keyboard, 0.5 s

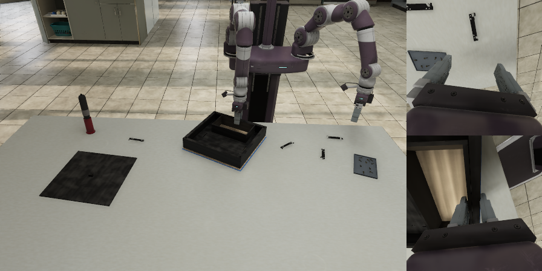R 187 818 1339, 0 100 0, 38 0 92, 27. L 744 721 1234, 0 100 0, 51 0 86, 94. Base. Camera 877, 0 56 83, 100 0 0

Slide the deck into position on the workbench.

R> a4 r1 w42 q5 x27
